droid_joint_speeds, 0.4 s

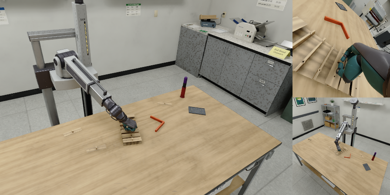R joints -15 73 132 34 -55 -67, 638 256 793, -2 -3 -100, 38 92 -4, 0, tips 18 38 104, 19 57 104, 7 33 76, -8 30 68, -17 31 61. Torso joints 675. Base. Camera 1597 -279 1815, -69 47 -55, 53 85 6

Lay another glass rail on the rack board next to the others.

[0.00, 0.00, 0.000, 0.00, 0.00, 0.00, 1.00, 0.000, 0.000, 0.000, 0.000, 0.000, 0.000, 0.000, 0.000, 0.000, 0.000, 0.000, 0.000, 0.000, 0.000, 0.000, 0.000, 0.000, 0.000, 0.000]
